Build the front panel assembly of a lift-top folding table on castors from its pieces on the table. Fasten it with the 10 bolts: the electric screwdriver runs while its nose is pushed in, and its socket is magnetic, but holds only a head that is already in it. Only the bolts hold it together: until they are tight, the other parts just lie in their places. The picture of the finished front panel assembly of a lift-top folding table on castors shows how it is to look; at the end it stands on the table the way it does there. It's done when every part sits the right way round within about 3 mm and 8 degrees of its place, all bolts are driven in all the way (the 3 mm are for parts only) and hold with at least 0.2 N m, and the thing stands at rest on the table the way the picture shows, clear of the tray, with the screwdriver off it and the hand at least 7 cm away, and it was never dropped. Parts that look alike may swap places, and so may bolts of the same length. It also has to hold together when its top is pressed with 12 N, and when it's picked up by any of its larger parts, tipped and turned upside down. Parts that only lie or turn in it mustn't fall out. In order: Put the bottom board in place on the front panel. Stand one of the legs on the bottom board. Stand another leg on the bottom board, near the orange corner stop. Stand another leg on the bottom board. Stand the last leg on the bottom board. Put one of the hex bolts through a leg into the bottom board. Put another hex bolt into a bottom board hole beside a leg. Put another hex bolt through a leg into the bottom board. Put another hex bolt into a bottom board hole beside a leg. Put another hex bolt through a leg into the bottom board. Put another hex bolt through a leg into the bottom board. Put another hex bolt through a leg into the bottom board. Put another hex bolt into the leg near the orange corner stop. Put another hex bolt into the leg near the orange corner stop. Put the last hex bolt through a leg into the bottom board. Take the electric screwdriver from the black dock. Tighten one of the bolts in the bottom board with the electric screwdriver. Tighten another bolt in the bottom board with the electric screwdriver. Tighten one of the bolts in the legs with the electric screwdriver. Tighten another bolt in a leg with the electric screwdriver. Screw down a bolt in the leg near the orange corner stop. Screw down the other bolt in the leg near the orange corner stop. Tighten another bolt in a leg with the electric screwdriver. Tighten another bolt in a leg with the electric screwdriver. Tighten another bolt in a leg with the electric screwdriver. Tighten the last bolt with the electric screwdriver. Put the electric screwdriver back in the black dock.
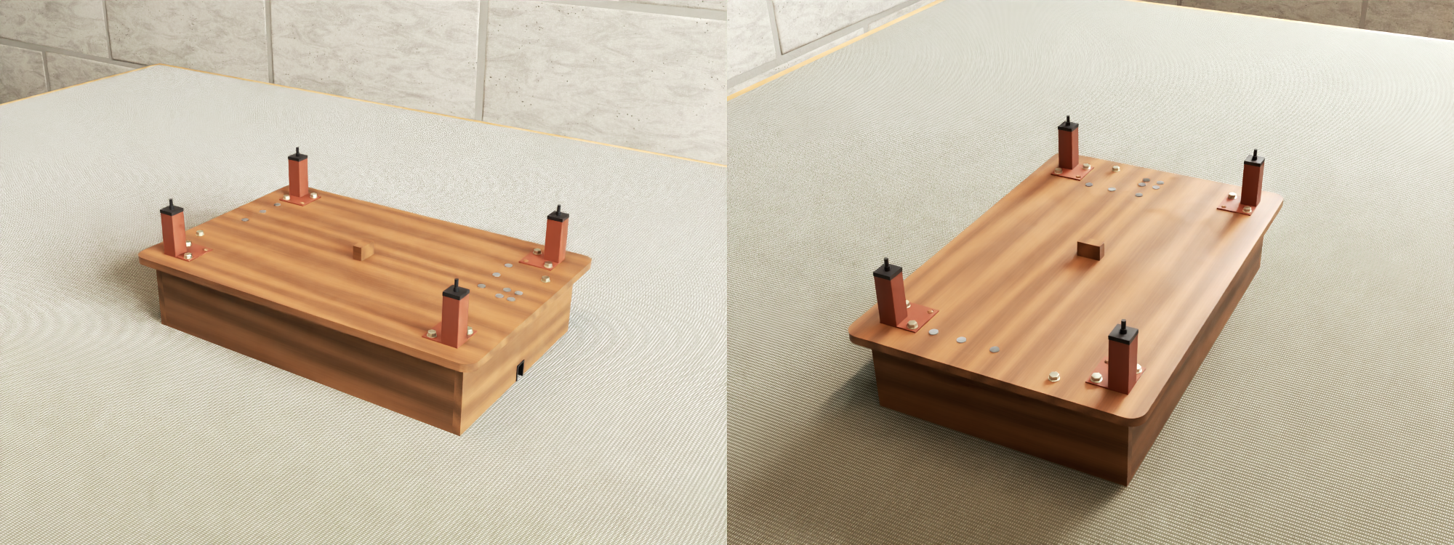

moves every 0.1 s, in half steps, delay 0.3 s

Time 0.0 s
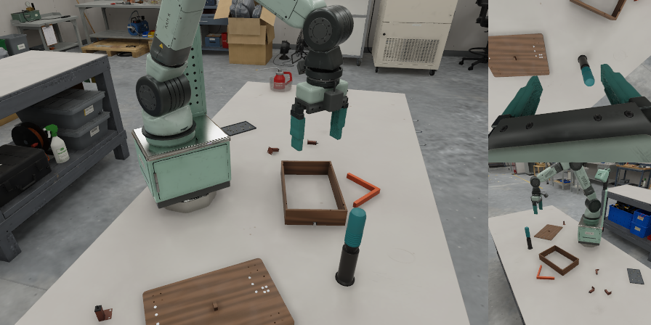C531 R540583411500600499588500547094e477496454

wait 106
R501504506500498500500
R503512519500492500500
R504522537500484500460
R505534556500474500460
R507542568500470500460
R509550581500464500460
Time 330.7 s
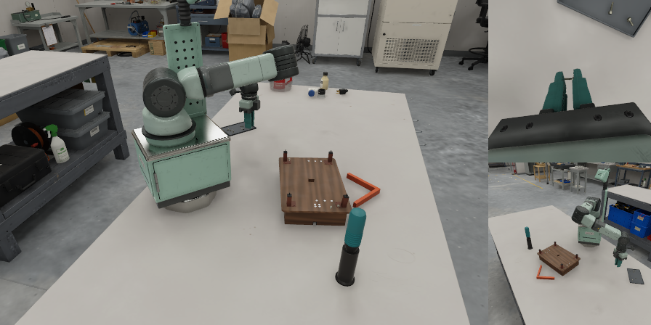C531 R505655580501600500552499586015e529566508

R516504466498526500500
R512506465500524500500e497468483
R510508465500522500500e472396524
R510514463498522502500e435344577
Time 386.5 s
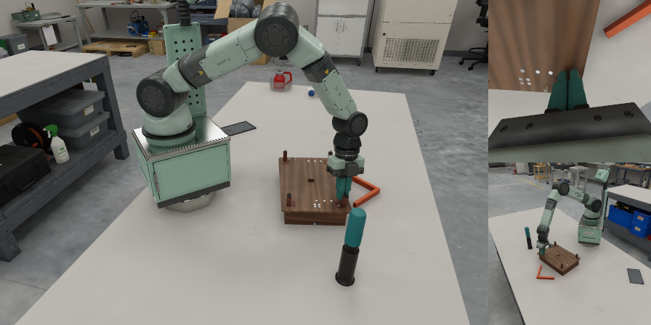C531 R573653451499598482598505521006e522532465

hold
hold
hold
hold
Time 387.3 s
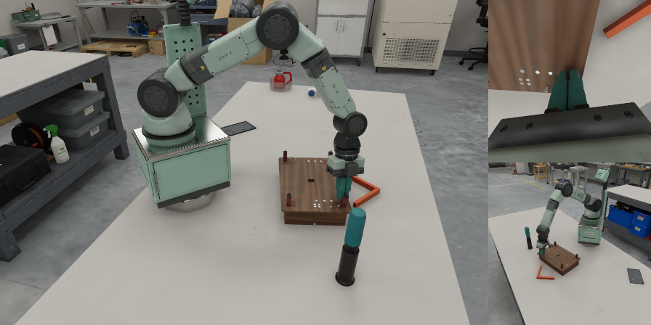C531 R573653452499598481598505521006e522532468

hold
R500502502
hold
hold
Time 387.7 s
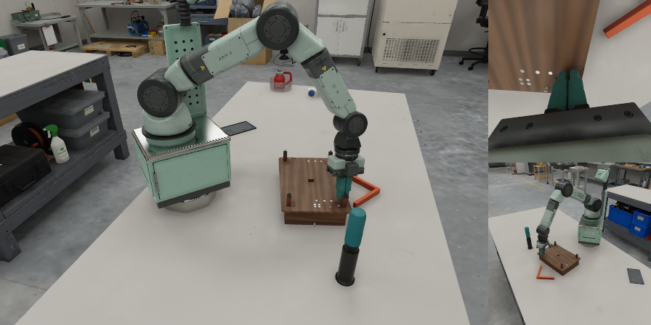C531 R573653452499598481598505521006e522532468

hold
R498504500
hold
R498502498
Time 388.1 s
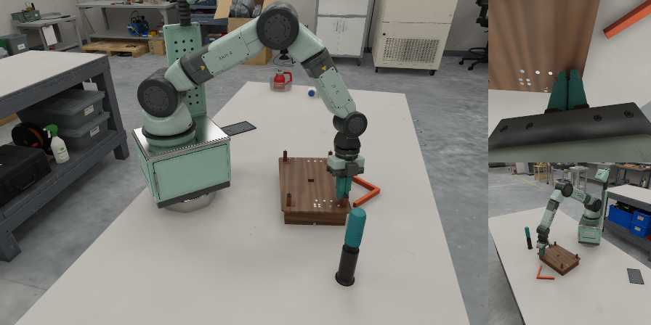C531 R573653452499598481598505521006e522532468

R500502498
hold
R502504500
hold
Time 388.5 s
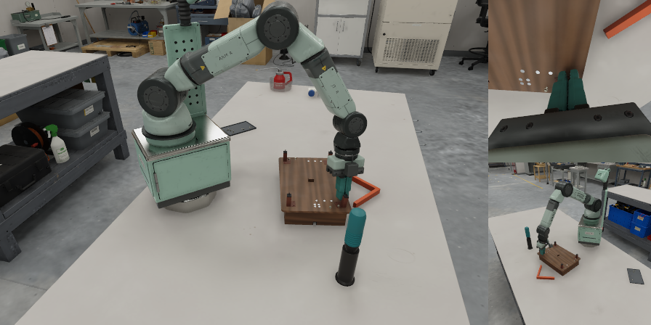C531 R573653452499598481598505521006e522532467

hold
R500502500
hold
hold
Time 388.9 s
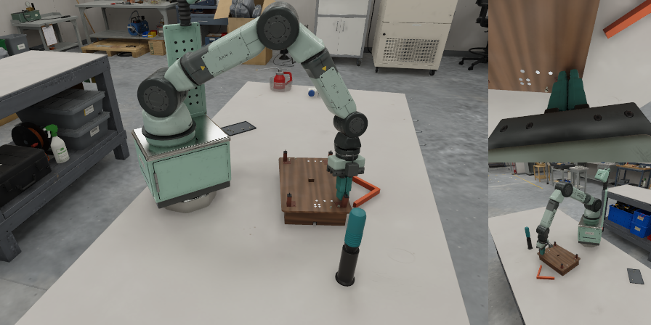C531 R573653452499598481598505521006e522532468

hold
hold
hold
hold
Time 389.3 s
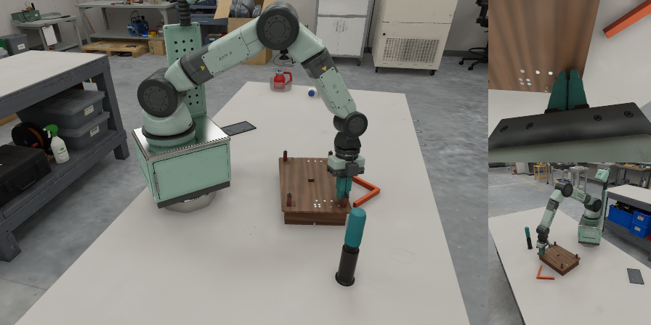C531 R573653452499598481598505521006e522532468

hold
hold
hold
Re506502548
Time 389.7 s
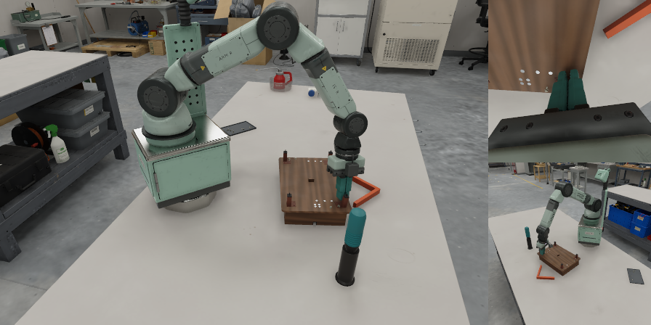C531 R573653452499598481598505521006e522532468

hold
hold
R498502500
hold
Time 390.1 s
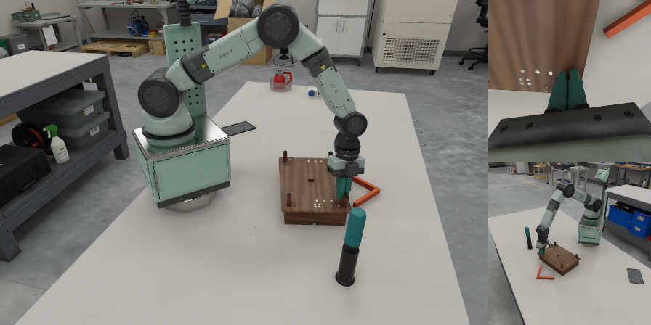C531 R573653452499598481598505521006e523532474

hold
hold
hold
hold
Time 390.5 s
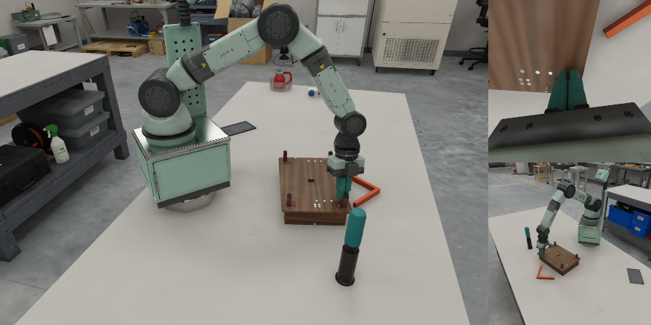C531 R573653452500598481598504521006e523532474

R498504500
R496504499
hold
R496502499
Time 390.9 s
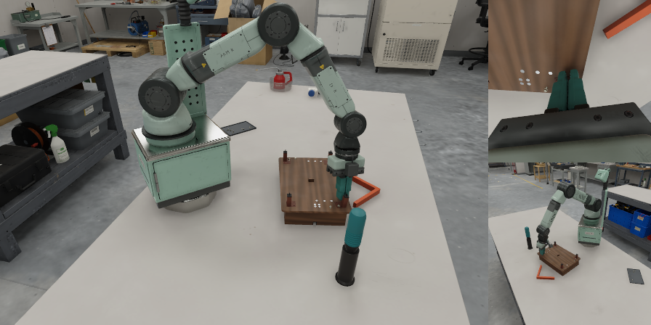C531 R573653452500598481598504521006e523532474

R494502499
hold
R498504498
hold
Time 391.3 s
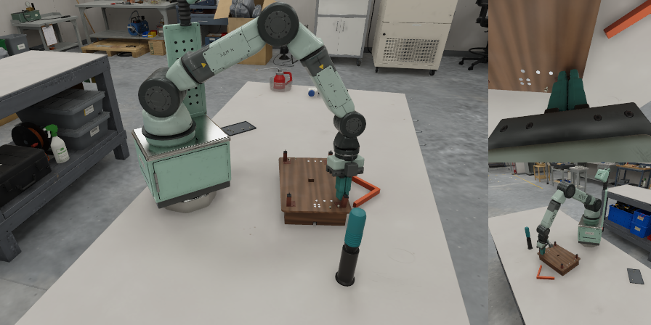C531 R573653452500598481598504521006e523532474

R500504498
R502502500
hold
hold
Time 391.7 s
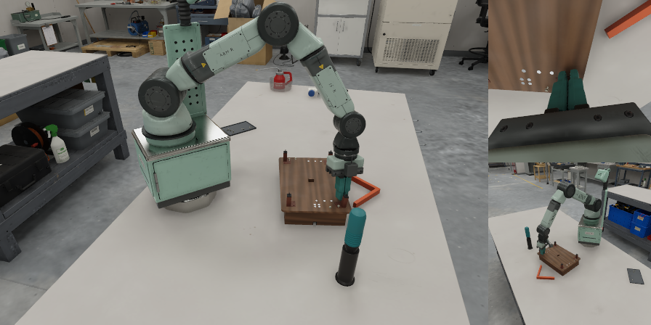C531 R572653451499598481598505521006e523532473

R500502502
hold
R498502502
hold
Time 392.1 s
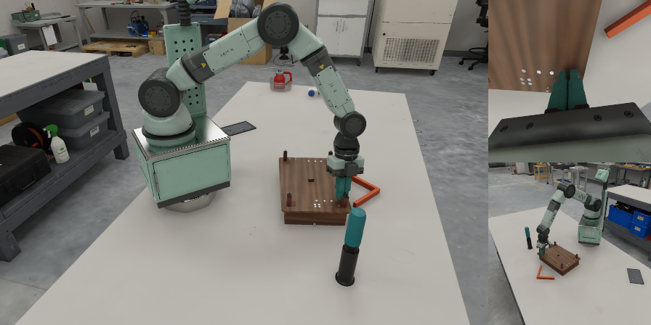C531 R573653451499598481598505521006e523532474

R498504500
R500502500
hold
hold
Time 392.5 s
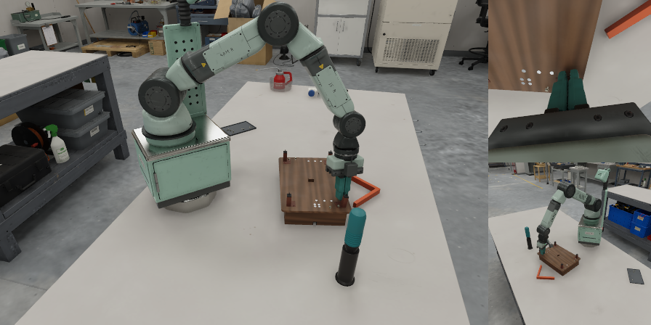C531 R572653452500598481598505521006e523532474

hold
R500504500
hold
hold
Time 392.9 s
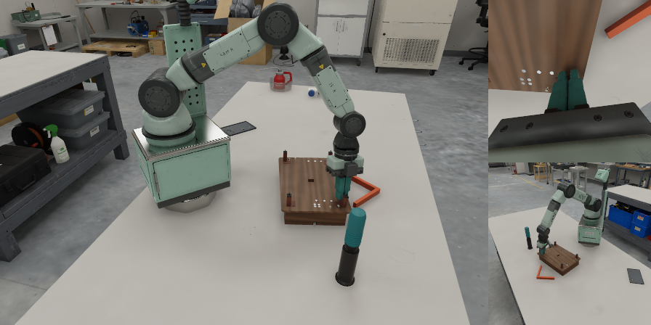C531 R572653452499598481598505521006e523532474

hold
hold
Re504506527
hold
